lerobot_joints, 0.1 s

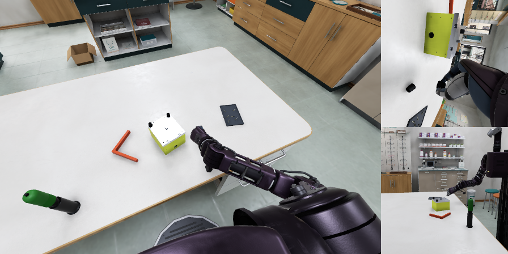R joints 5 41 -40 120 -18 -60 0, 461 -192 857, 55 -57 -61, 72 69 0, 6, tips 13 25 104, 13 51 105, 5 37 55, -8 35 48, -18 35 44. Torso joints 715. Base. Head -18 54. Camera 120 -25 1427, 56 -18 -81, -31 -95 0
{"j1.pos": 5.5, "j2.pos": 40.6, "j3.pos": -40.4, "j4.pos": 119.5, "j5.pos": -18.4, "j6.pos": -59.5, "j7.pos": -0.5, "grip.pos": 8, "thumb_x.pos": 13.3, "thumb_y.pos": 25.2, "thumb_z.pos": 104.4, "index_x.pos": 13.1, "index_y.pos": 50.7, "index_z.pos": 105.3, "middle_x.pos": 5.0, "middle_y.pos": 37.5, "middle_z.pos": 54.6, "ring_x.pos": -8.1, "ring_y.pos": 35.4, "ring_z.pos": 48.2, "little_x.pos": -17.9, "little_y.pos": 34.6, "little_z.pos": 43.8, "t1.pos": 714.9, "forward.pos": 0.0, "left.pos": 0.0, "turn_left.pos": 0.0, "pan.pos": -18.1, "tilt.pos": 53.9}

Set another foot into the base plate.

{"j1.pos": 11.0, "j2.pos": 41.0, "j3.pos": -43.6, "j4.pos": 119.9, "j5.pos": -11.6, "j6.pos": -56.5, "j7.pos": -6.1, "grip.pos": 0, "thumb_x.pos": 14.0, "thumb_y.pos": 33.0, "thumb_z.pos": 102.4, "index_x.pos": 14.1, "index_y.pos": 44.2, "index_z.pos": 103.2, "middle_x.pos": 5.0, "middle_y.pos": 37.4, "middle_z.pos": 54.4, "ring_x.pos": -8.2, "ring_y.pos": 34.8, "ring_z.pos": 48.6, "little_x.pos": -17.5, "little_y.pos": 33.8, "little_z.pos": 44.4, "t1.pos": 715.0, "forward.pos": 0.0, "left.pos": 0.1, "turn_left.pos": 0.0, "pan.pos": -18.1, "tilt.pos": 53.9}
